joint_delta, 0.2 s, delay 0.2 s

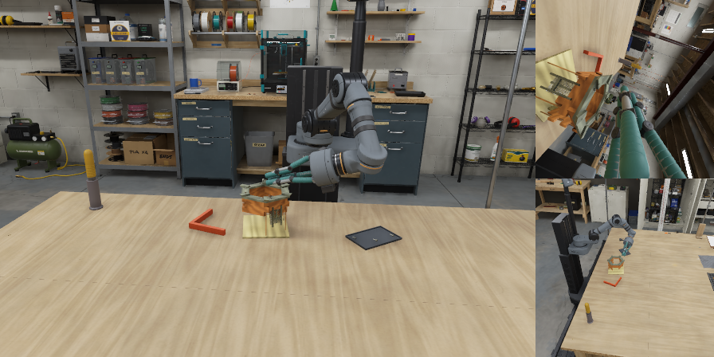R joints -7 -12 50 93 -93 112 -38, 553 -129 196, -17 -94 -30, 83 -30 47, 9. Torso joints 679. Base. Camera 1678 -31 595, -94 -9 -33, -10 100 0

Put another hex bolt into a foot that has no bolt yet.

R488504593475445546533495 B500500500
